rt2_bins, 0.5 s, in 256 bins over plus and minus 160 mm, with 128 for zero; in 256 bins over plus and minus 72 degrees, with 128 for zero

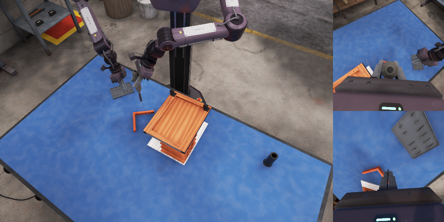R 408 -252 133, 24 28 -93, -97 3 -24, 2. L 540 -103 367, 29 -50 -82, -87 -50 0, 30. Base. Camera 1208 247 1186, -54 -16 -83, -23 97 -4

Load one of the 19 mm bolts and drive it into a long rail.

0 149 158 148 118 93 182 245 128 128 127 128 128 128 255 128 128 128
